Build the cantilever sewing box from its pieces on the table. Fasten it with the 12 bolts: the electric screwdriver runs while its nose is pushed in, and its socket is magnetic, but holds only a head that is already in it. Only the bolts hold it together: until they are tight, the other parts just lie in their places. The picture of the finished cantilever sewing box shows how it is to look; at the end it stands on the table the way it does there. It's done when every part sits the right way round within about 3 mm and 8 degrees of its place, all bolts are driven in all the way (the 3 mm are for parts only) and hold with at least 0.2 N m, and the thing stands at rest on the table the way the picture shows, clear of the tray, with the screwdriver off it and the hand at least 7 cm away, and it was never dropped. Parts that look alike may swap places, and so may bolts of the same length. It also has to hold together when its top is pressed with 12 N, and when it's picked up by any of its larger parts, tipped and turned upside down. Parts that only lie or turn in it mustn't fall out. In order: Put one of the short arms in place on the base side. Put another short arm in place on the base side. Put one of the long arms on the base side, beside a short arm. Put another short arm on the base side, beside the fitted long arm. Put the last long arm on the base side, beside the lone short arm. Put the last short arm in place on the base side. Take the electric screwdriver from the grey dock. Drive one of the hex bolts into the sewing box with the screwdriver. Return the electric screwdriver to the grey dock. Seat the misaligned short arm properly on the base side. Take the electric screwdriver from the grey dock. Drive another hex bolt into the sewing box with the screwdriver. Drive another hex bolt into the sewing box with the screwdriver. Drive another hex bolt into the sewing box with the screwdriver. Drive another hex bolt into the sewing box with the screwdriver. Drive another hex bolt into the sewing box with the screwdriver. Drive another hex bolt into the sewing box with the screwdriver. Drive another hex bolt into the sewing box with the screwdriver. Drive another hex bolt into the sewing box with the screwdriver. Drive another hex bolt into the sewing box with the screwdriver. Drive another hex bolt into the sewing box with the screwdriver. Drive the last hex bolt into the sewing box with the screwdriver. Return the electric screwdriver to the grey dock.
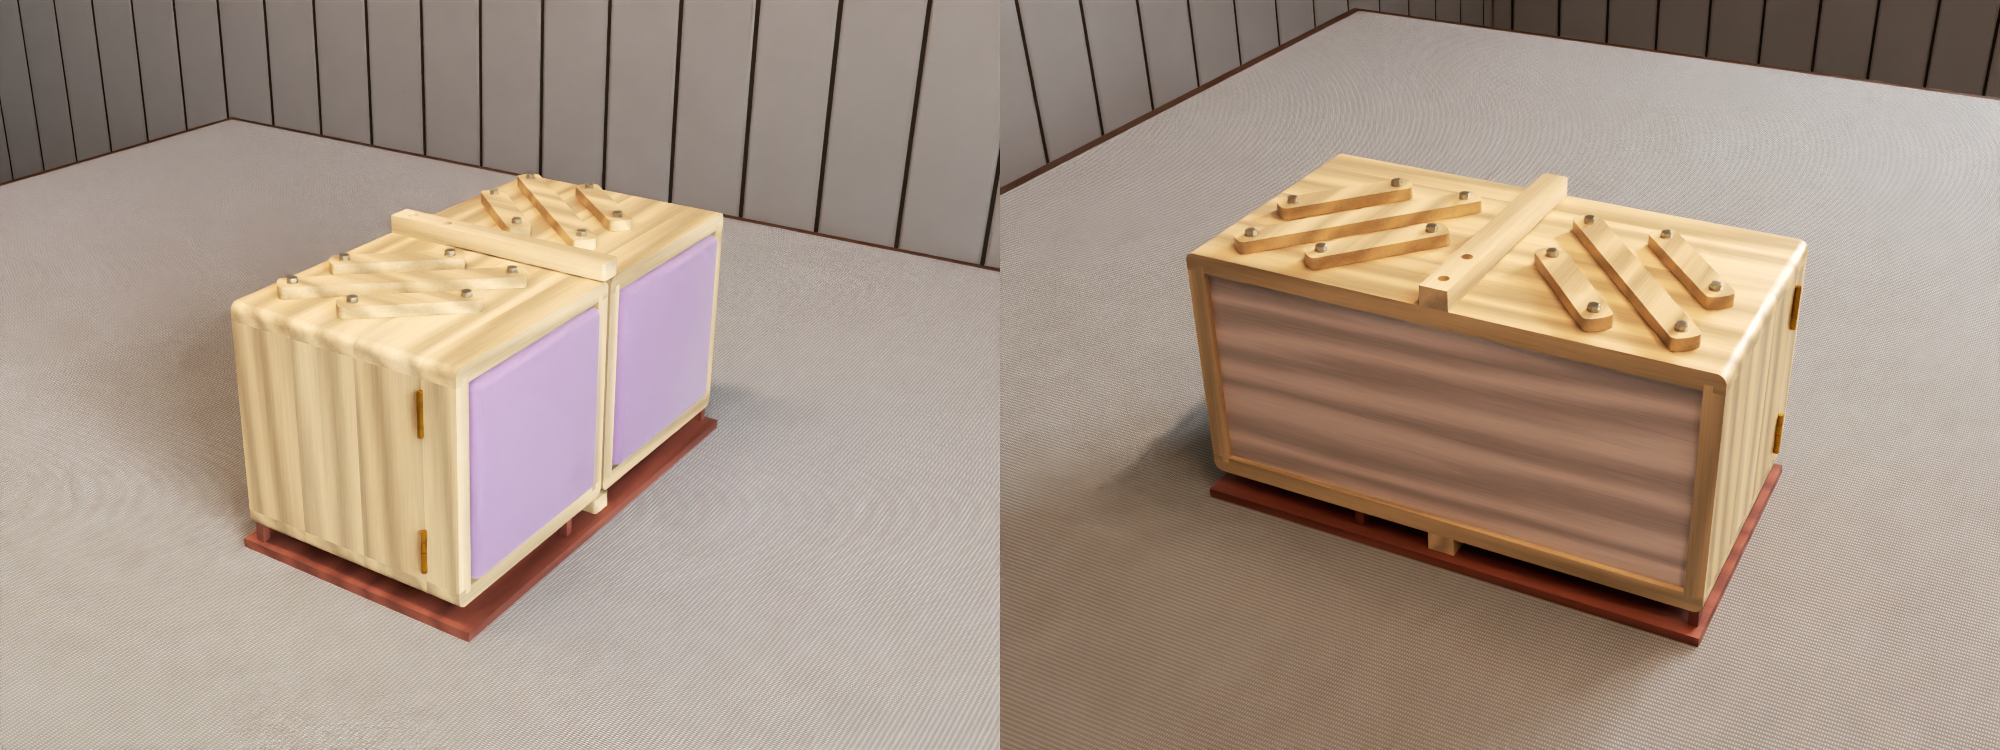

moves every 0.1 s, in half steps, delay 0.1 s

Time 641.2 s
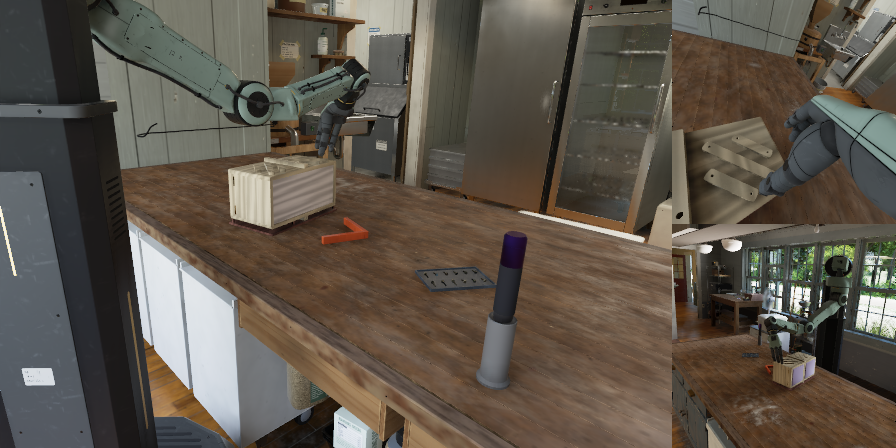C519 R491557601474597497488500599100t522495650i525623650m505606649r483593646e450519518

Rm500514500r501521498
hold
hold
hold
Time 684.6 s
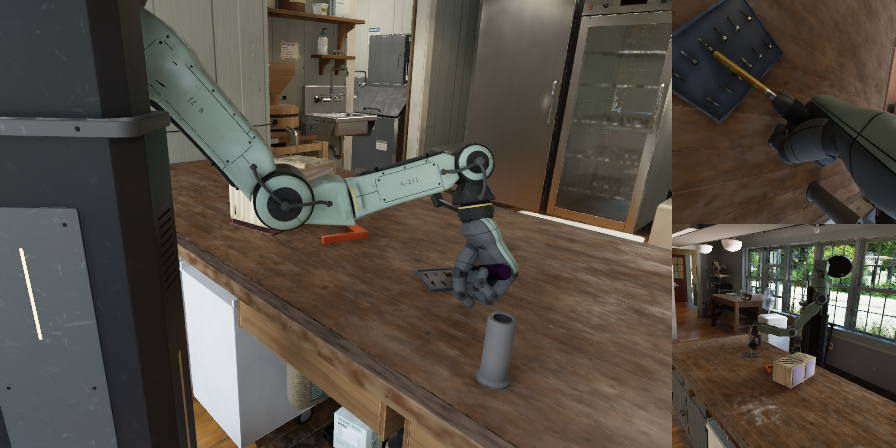C519 R562601431455579459587550501000t544575624i526549579m506548578r487544572e480552434

R496498510
R499498509
R498498511
R498498511
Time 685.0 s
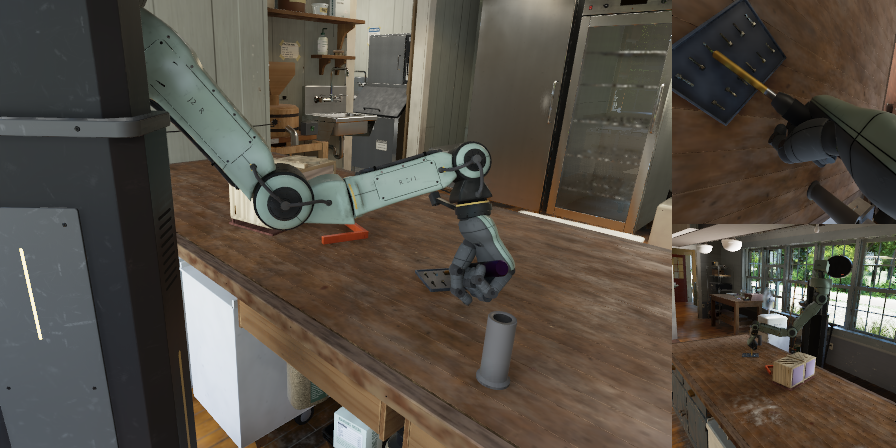C519 R562601433455579458587550500000t544575624i527548579m507548578r487544572e480552435

R498498511
hold
R500498500i501508491
R503500495503502499500
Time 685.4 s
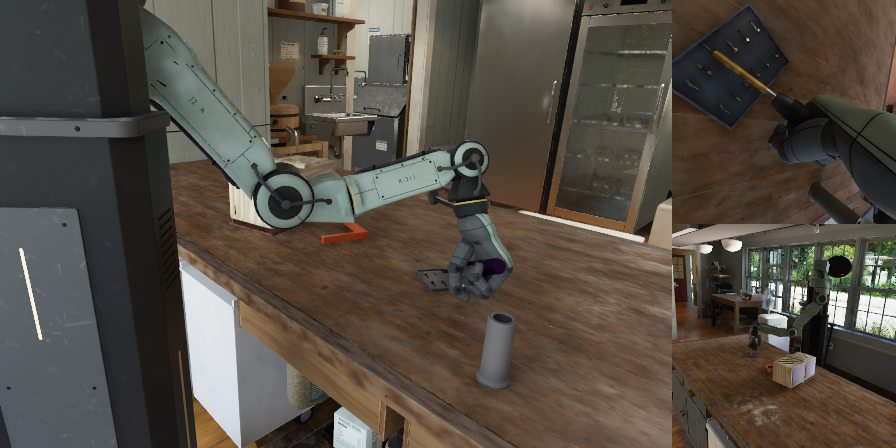C519 R561601435455579458587550500000t544575624i527548579m507548578r487544572e480551436

R503498492
R501500494
R499504497
hold
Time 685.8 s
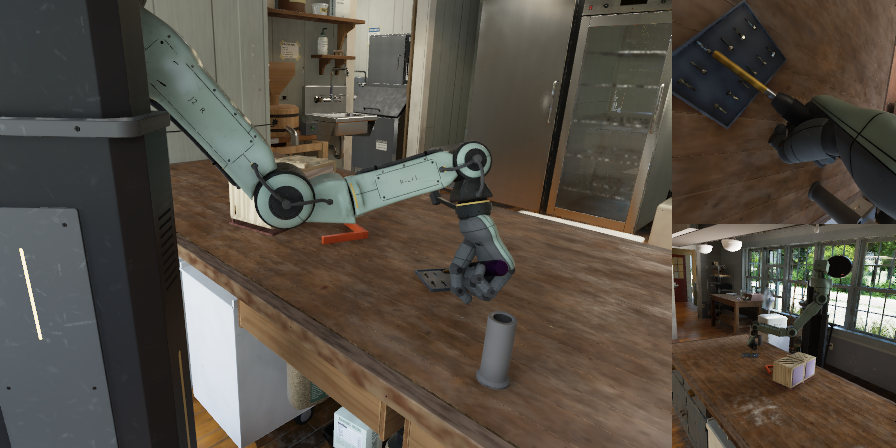C519 R562601434454579459587550500000t544575624i527548579m507548578r487544572e480551435

R500500500
hold
Rm500507492
hold
Rr499509494
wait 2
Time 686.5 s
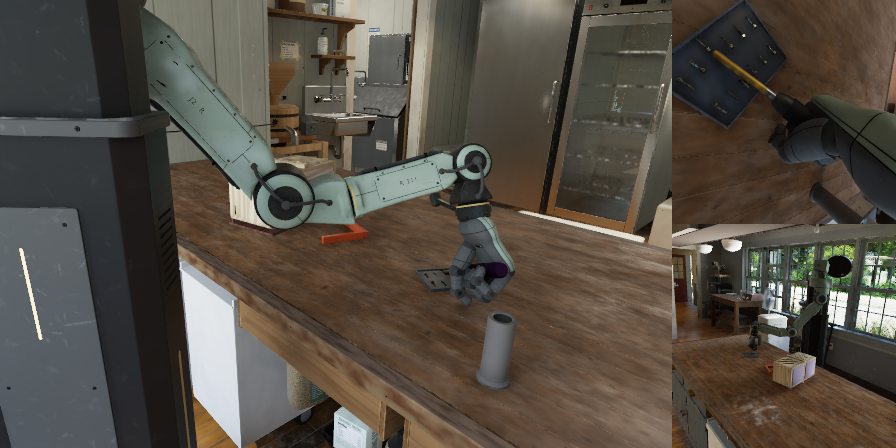C519 R562602434455579459587550500000t544575624i527548579m507548578r487544572e480551435

Rr499508493
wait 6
Rr500508492
Rm499507491
hold
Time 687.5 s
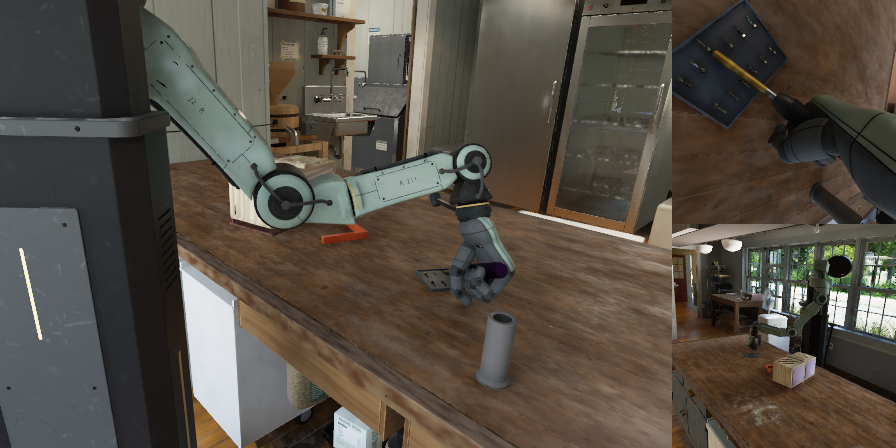C519 R562602434455579459587550500000t544575624i527548579m507548579r487544573e480551435

hold
hold
Rr499508493
Rm500507492
hold
hold
hold
hold
Rm501507492
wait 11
Rm500508492
R499498502
R498494503
R497494505500498500500
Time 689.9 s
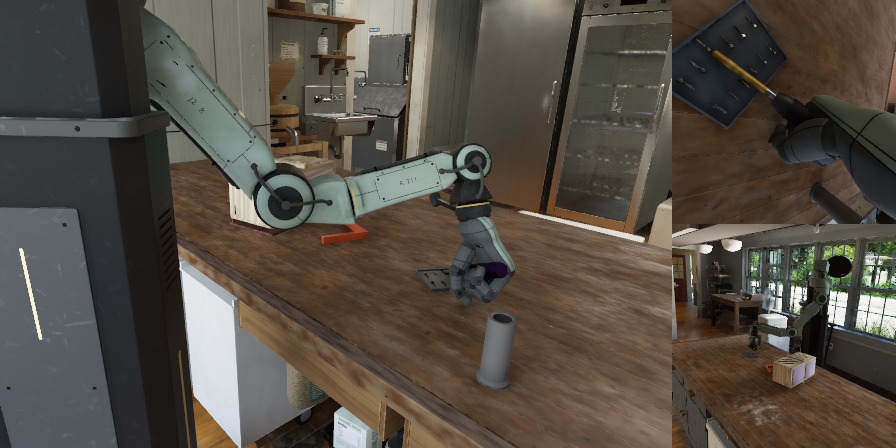C519 R562602434455579459587550500000t544575624i527548579m507548578r487544572e480551435

R497496505
R498498503
R498498503m499507492
R497500505r499509494
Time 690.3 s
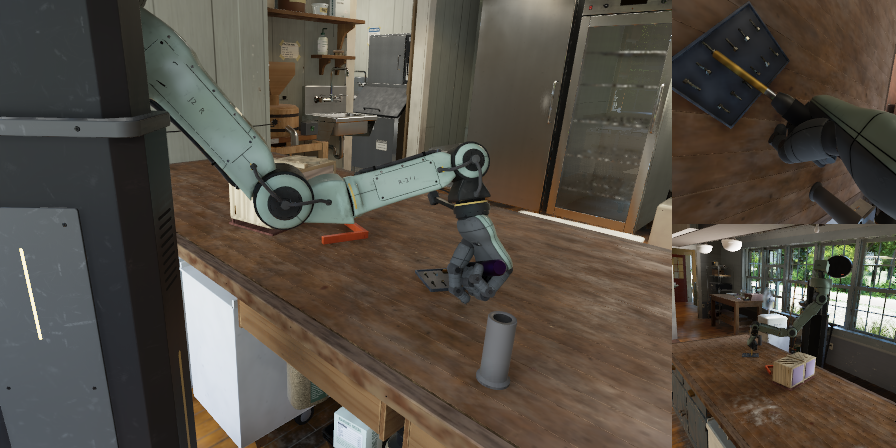C519 R561601435455579458586550501000t544575624i527548579m507548578r487544572e479552436

R498502503
R499502502
R501502503
hold
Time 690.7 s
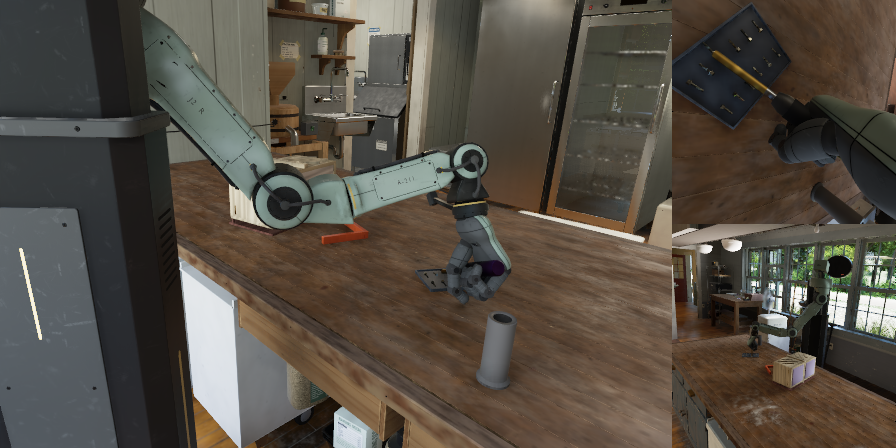C519 R561602436455579459586550501000t544575624i527548579m506548579r487544573e479552436

R501498498m501507491r499508493
R501494494499502502500
R497492493499506509500
R494494499500508514500r500508492
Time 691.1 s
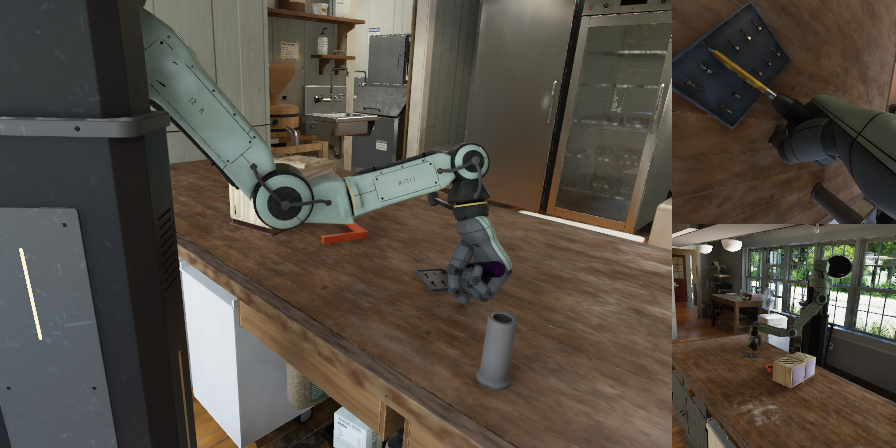C519 R561602435454579459586551500000t544575624i527548579m507548579r487544573e480551436

R493496503500508514500
R495496504500506512500
R497496505500502507500
R497498505
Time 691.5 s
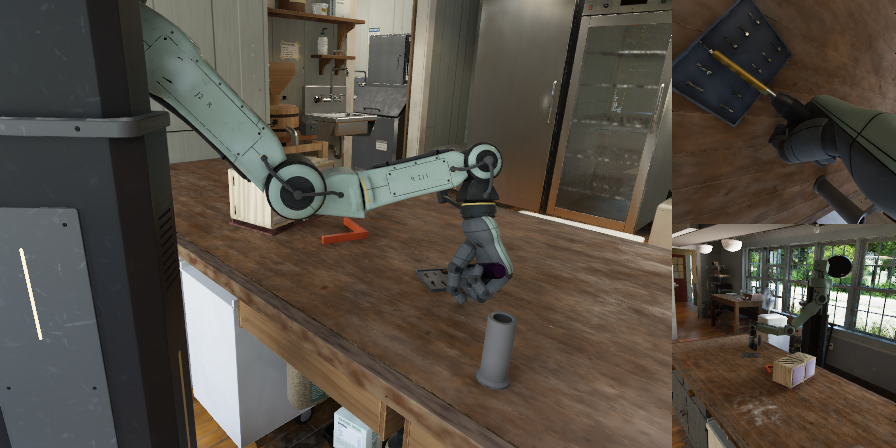C519 R559601435443573461580560495000t544575624i527548579m507548578r487544572e485547437

R498500503
R498502503
R498502503
R499502502501500498500r499508493
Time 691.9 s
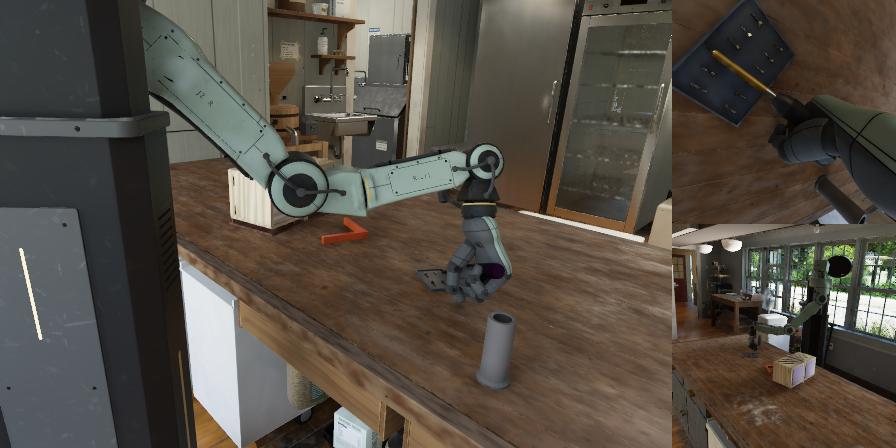C519 R559601436442572462579561495000t544575624i527548579m507548578r487544572e486546437

R502498497
R501494494499500502500
R499492494499504509500m500507492
R495492497500506514500
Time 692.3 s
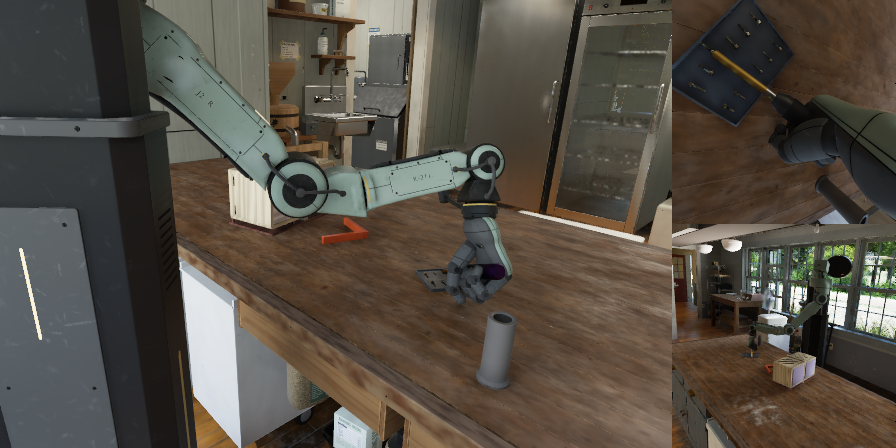C519 R559601435442572462579561495000t544575624i527548579m507548578r487544572e486546436

R494494501500508514500
R494496506500506512500
R497498505500502507500
R498498503
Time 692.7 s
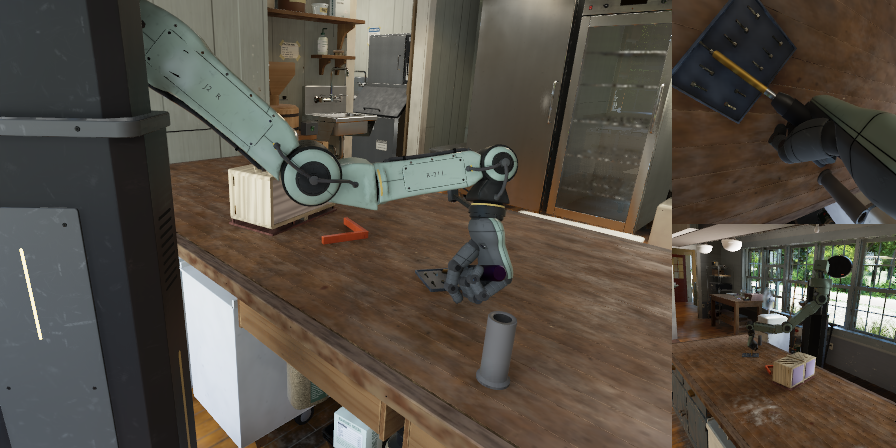C519 R557600436432565465571570491000t544575624i527548579m507548578r487544572e491541437

R499500502
R499502502
R498502503
R499500502
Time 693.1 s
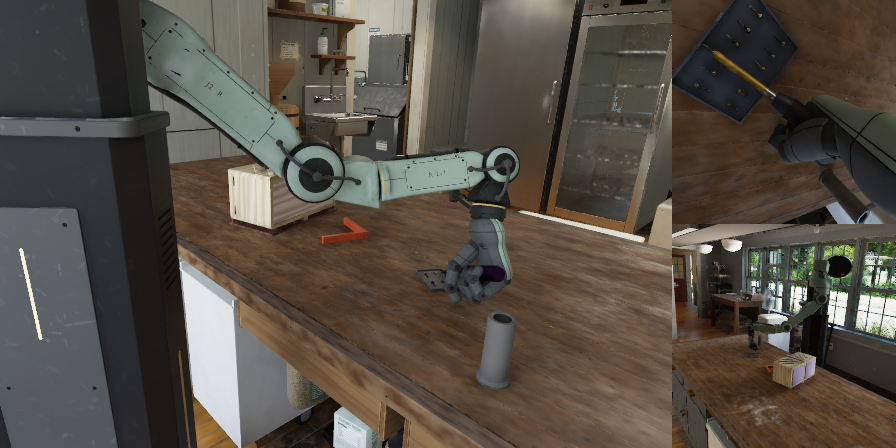C519 R557600436431564465570571491000t544575624i527548579m507548578r487544572e492540437

R501498498
R501496494501502503500
R499492494499504509500
R497492498500506512500
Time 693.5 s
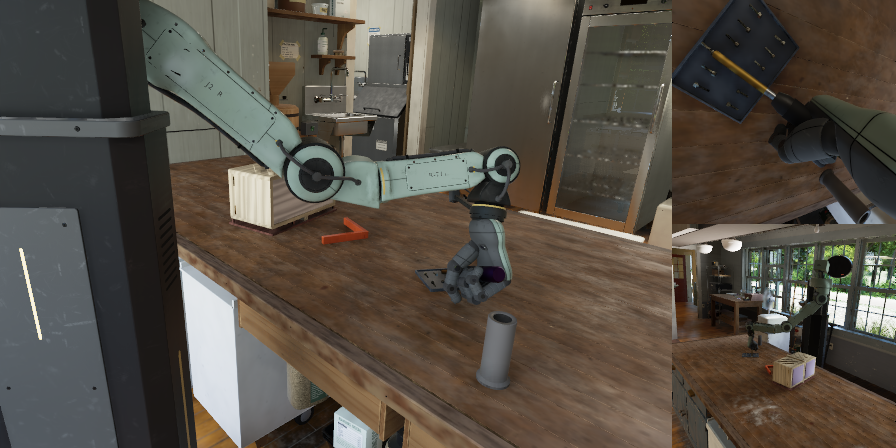C519 R557600436430563465569571491000t544575624i527548579m507548578r487544572e493539437

R496492502499506513500
R497494505500506512500m499507492
R499496506
R500498504
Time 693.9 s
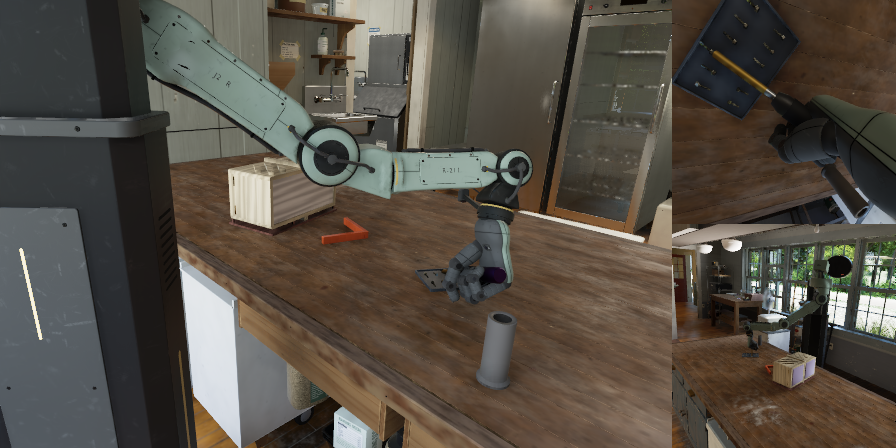C519 R555598436423555468561578487000t544575624i527548579m507548578r487544572e499532438

R500500504501500498500
R498502503
R498502503
Rm500508492r499509494
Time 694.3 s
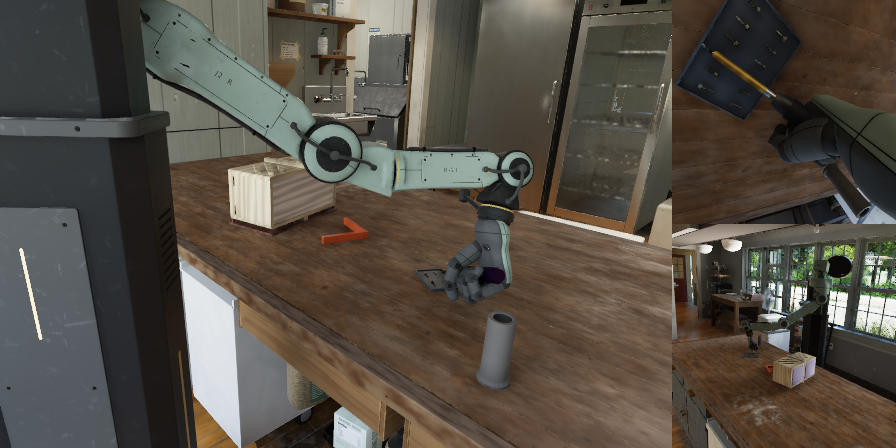C519 R555599437422555469560578487000t544575624i527548579m506548578r487544572e499532438

R501498503
R500494500m501507492
R501492498
R502492497r499508493
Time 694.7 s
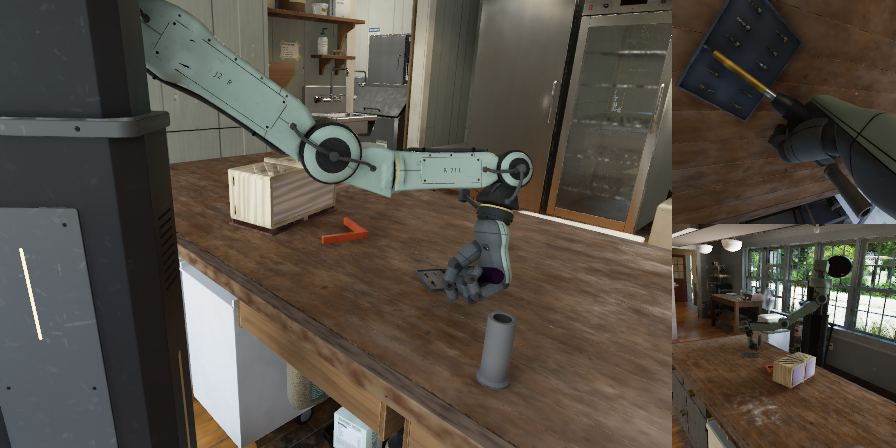C519 R555599437422555469561578487000t544575624i527549579m507548579r487544573e499532438

R501492494500500500500
R501492494
R501490491
R501490491r499508492
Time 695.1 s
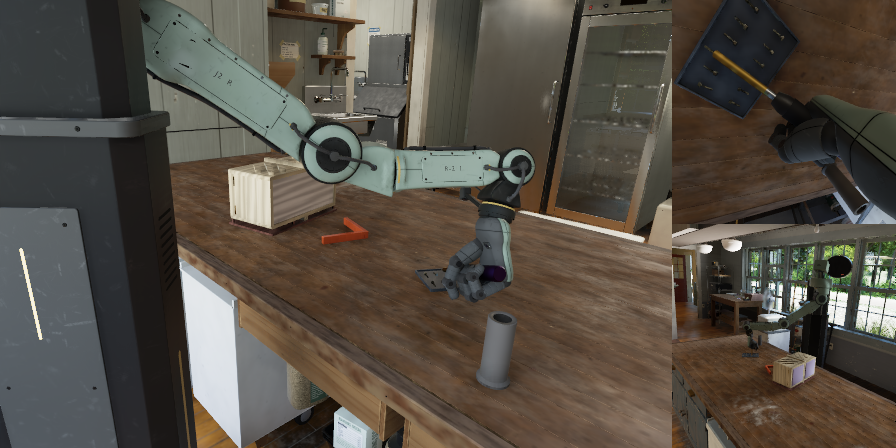C519 R555597436422554469560579486000t544575624i527549579m507548579r487544573e499532438

R501492491m500507491
R503492492
hold
Rr500508493
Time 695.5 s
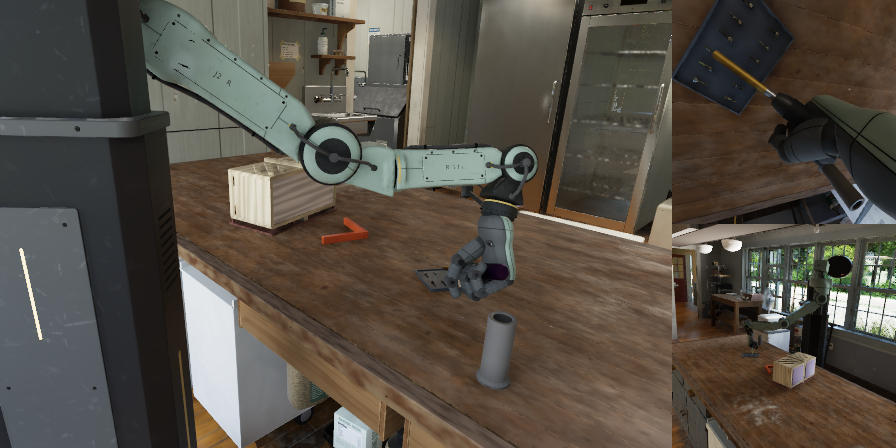C519 R555596434422554469560579486000t544575624i527549579m507548578r487544572e499532437

hold
hold
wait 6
Rr499508493
hold
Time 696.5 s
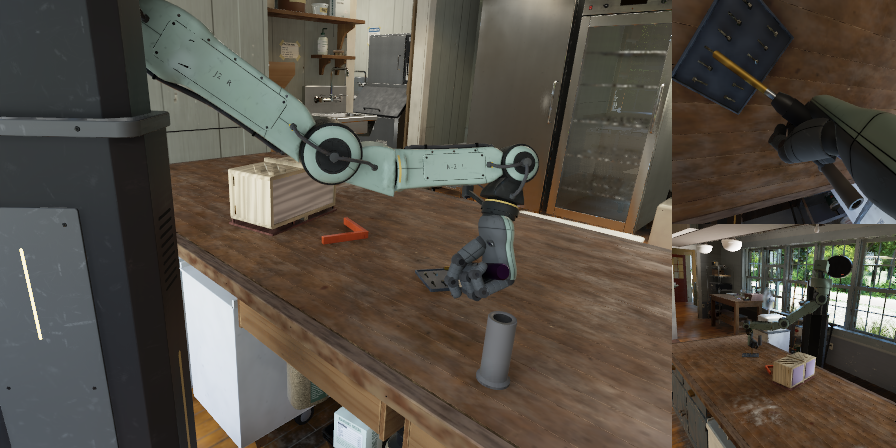C519 R556595434422554469560579486000t544575624i527549579m507548578r487544572e499532437

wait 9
Ri500508490
hold
hold
hold
Rm500507491
Ri501507490
hold
hold
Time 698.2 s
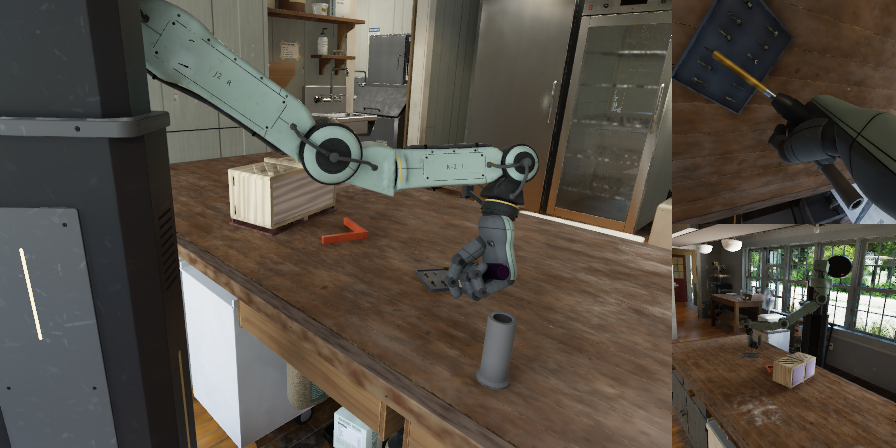C519 R556595434422554469560579486000t544575624i526548579m507548578r487544572e499532437

hold
Ri502508491
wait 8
Ri501508491
hold
hold
hold
hold
hold
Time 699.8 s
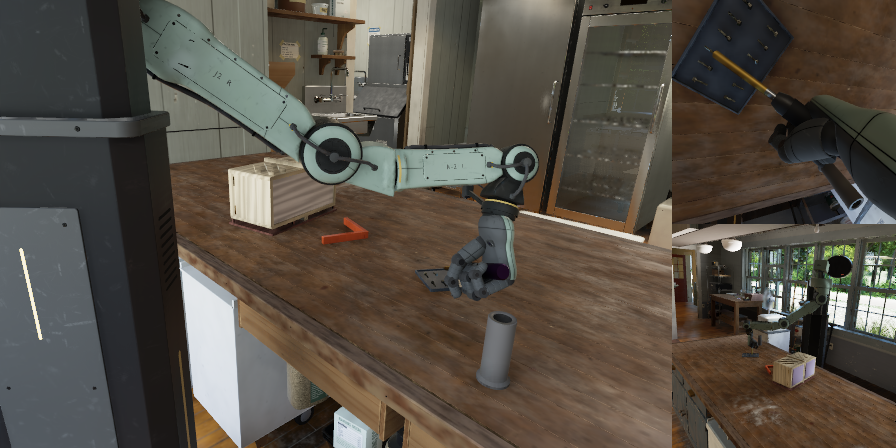C519 R556595434422554469560579486000t544575624i527548579m507548578r487544572e499532437

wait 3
R501494510499496497500
R503490521497490493500
R505482541494482491500
R506472558493476489500
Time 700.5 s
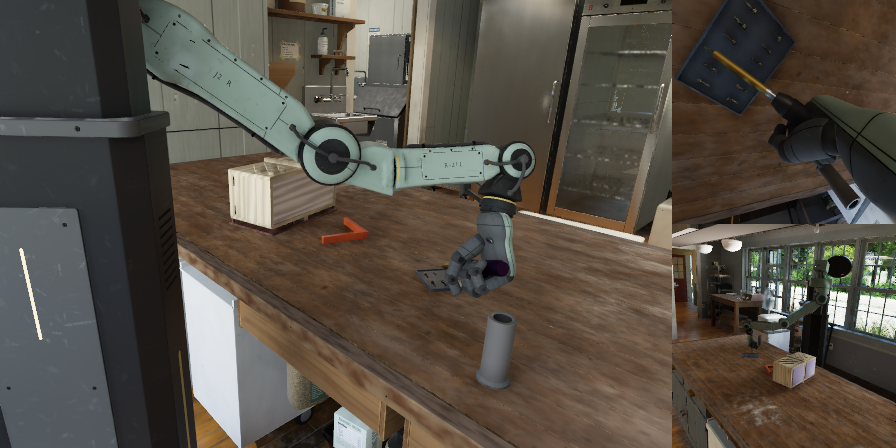C519 R556595436424555465562577488000t544575624i527549579m507548578r487544572e498533438

R509464569491472485500
R507460572491470485500
R505452576491470485500
R503448575491470485500
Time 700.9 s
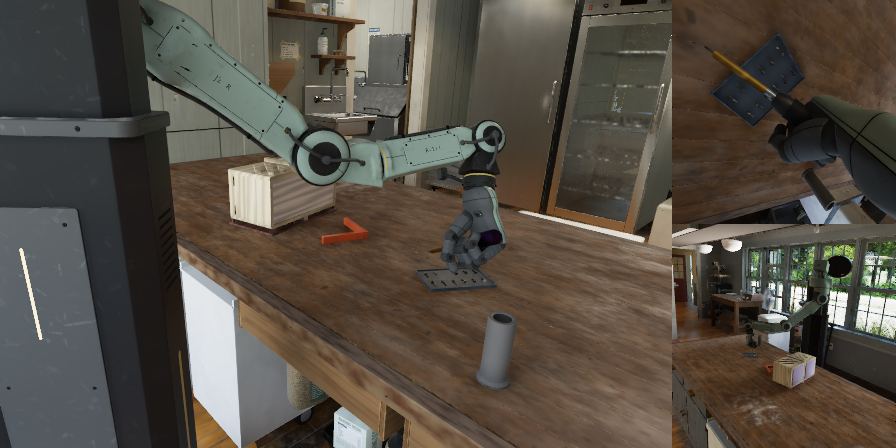C519 R559587449439559447571570496000t544575624i527549579m507548578r487544572e493535448

R499444577491470485500
R495440580491470485500
R490438581491470485500i500508491
R485436580491472485500
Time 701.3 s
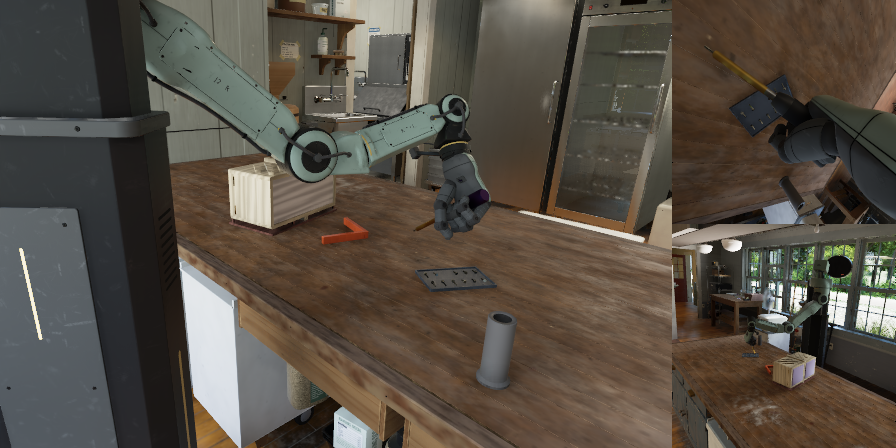C519 R560575466461560430579561509000t544575624i527549579m507548578r487544572e487537460

R482434578491472485500
R478432576491474485500
R473430573491474485500
R470430571492474483500i501507491
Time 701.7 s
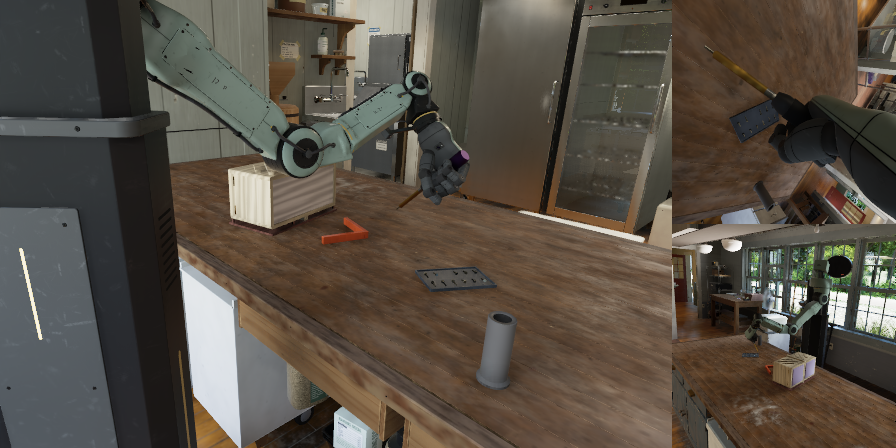C519 R557561483485558420582553522000t544575624i526549579m507548578r487544572e480537470

R467430569493476484500
R463432567492476486500i502507491
R460434567492476483500
R456434567492476483500
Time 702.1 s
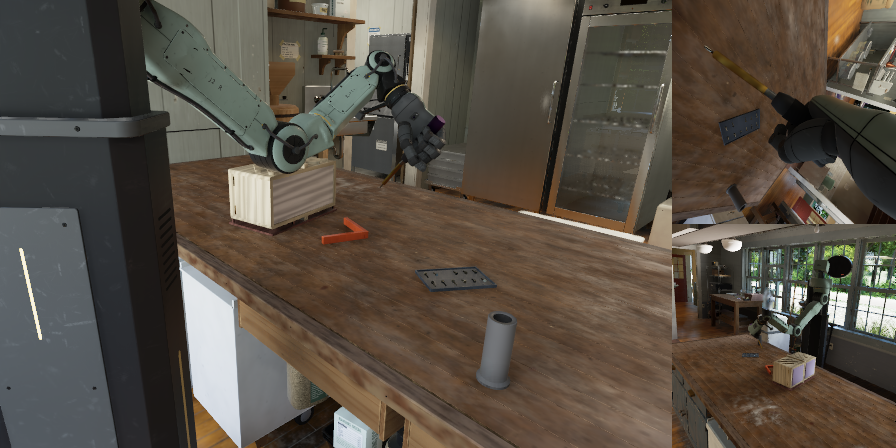C519 R551545499508553416582544536000t544575624i527549579m507548578r487544572e472537479

R453436565493476484500
R452438562493478484500
R447440559494478482500
R442440556494478482500
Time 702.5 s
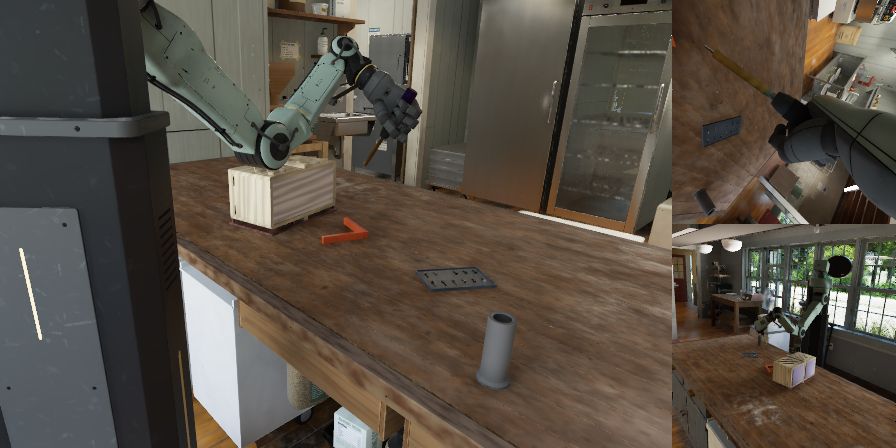C519 R542530513531545416580536549000t544575624i527548579m507548578r487544572e462537486

R436446554494478482500
R428452552494478482500
R421456547496478481500
R416460544496480481500
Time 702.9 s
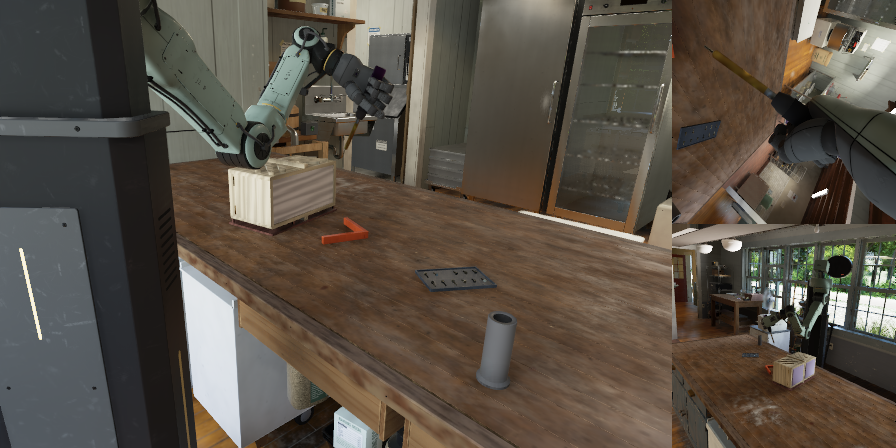C519 R528518526551536422574527561000t544575624i527548579m507548578r487544572e451539491

R411468541496480481500
R406478538497480479500
R401486530497480479500
R400492520497480479500
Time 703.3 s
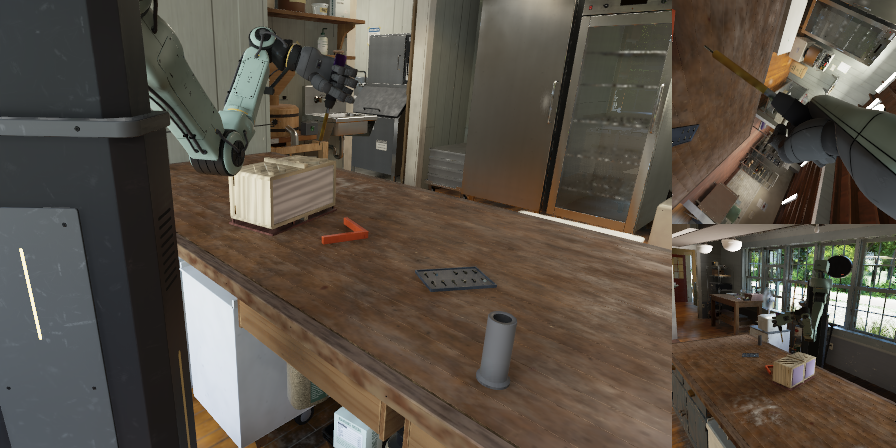C519 R509510536568524431567518572000t544575624i527548579m507548578r487544572e436544492

R404506511498482480500i500508491
R408524504498484480500
R425536500500488486500
R446542499499492490500i501506491
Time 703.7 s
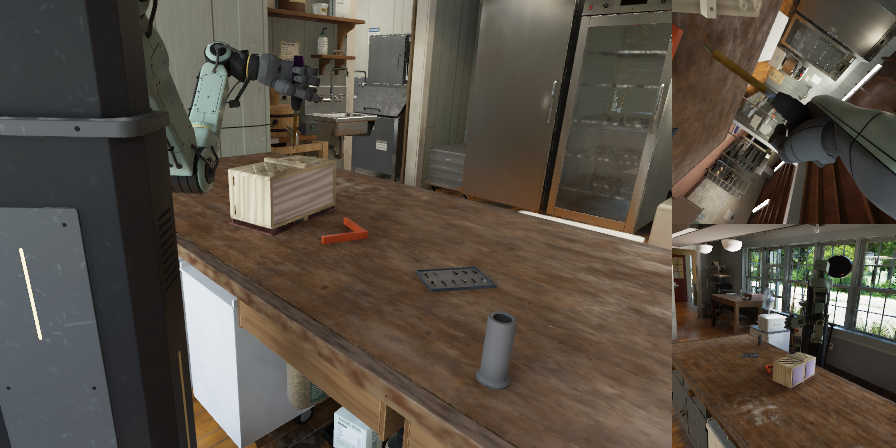C519 R488511540581511442557509581000t544575624i526549579m507548578r487544572e422553483

R474538500
R494530501501500498500m500507492
R503516499
R501504498501500503500
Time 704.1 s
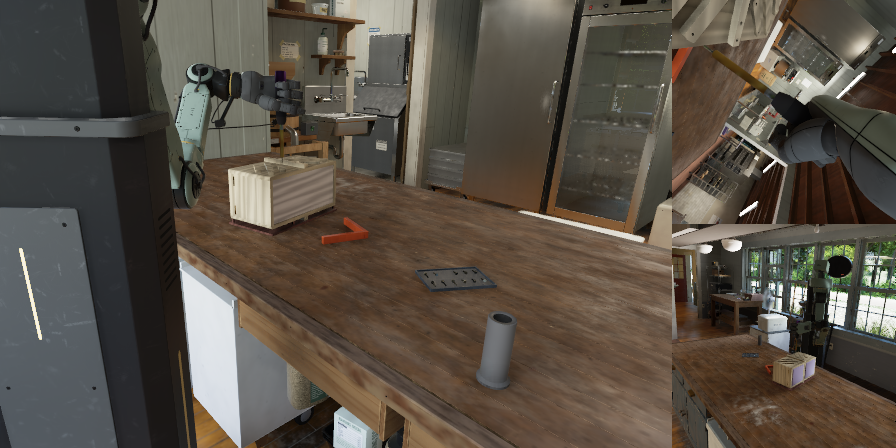C519 R481519540584506445554506584000t544575624i527548579m507548578r487544572e418558475

hold
hold
hold
hold
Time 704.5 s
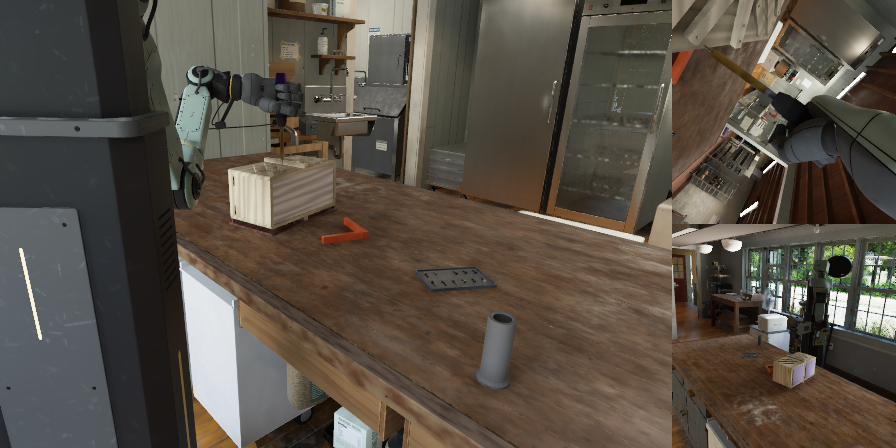C519 R481519540584506446554507584000t544575624i527548579m507548578r487544572e418558475

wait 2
R500500500
R500500500501500503500
hold
Ri501507492
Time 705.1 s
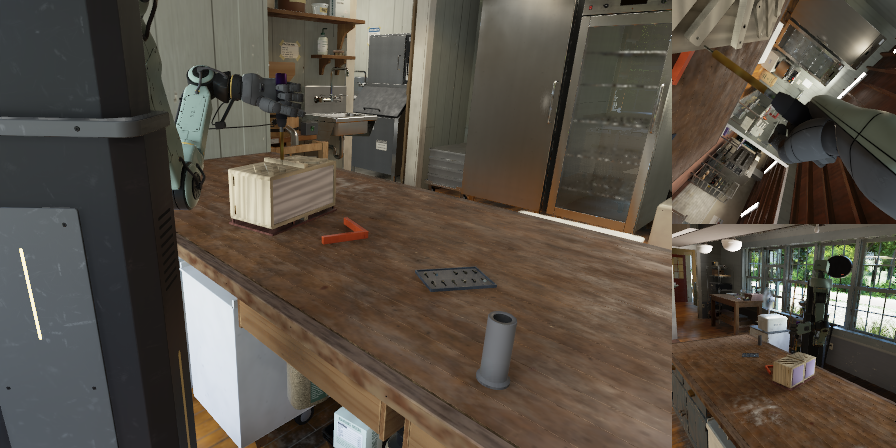C519 R481520540584507445554507584000t544575624i527548579m507548578r487544572e418558475

hold
hold
hold
hold
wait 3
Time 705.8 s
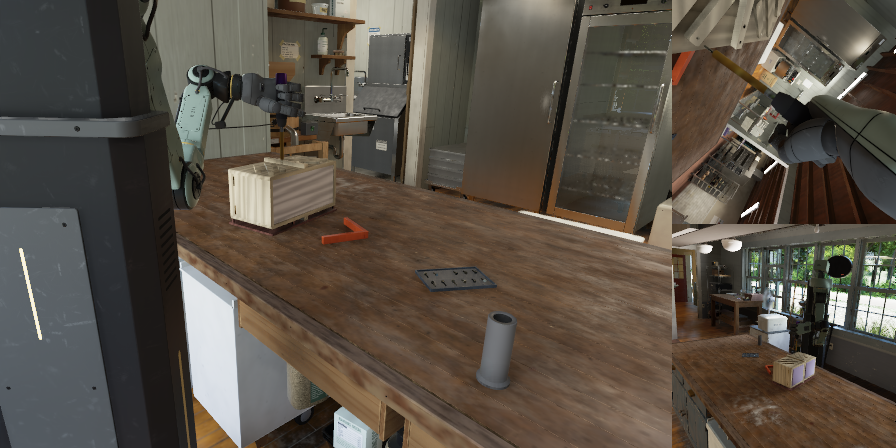C519 R481520540584507445554507584000t544575624i527549579m507548578r487544572e418558475

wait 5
Ri502507492
hold
hold
hold
hold
Ri501507492
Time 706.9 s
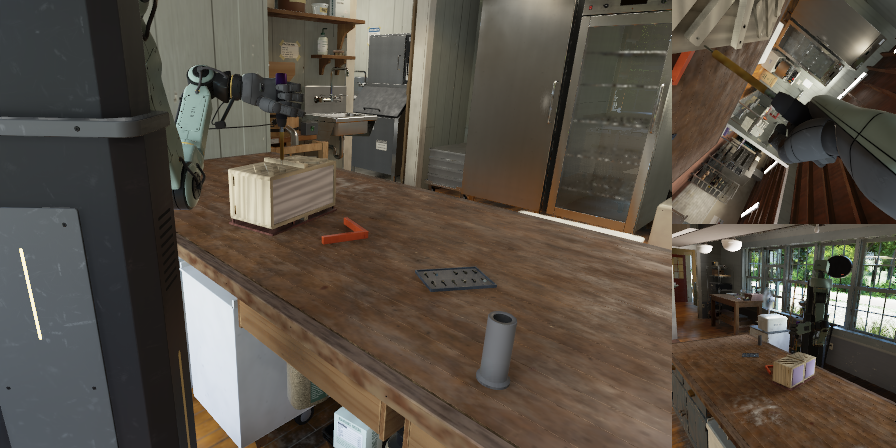C519 R481520540584507445554507584000t544575624i527548579m507548578r487544572e418558475

hold
Rm500508493
hold
hold
